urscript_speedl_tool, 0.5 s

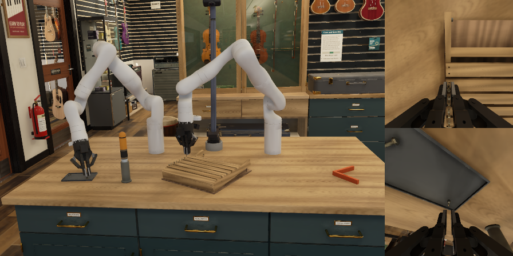R -523 588 1595, 21 91 -35, 86 0 51, 8. L -48 531 1695, 0 100 0, 79 0 -62, 6. Camera 633, -1 24 97, 100 4 0

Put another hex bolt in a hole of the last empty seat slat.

speedl(in_tool([0.008, 0.000, 0.018, 0.00, 0.00, 0.01]), a=5) # right
rq_move(228) # right
speedl(in_tool([-0.002, 0.002, 0.014, 0.00, 0.00, 0.00]), a=5) # left
rq_move(245) # left
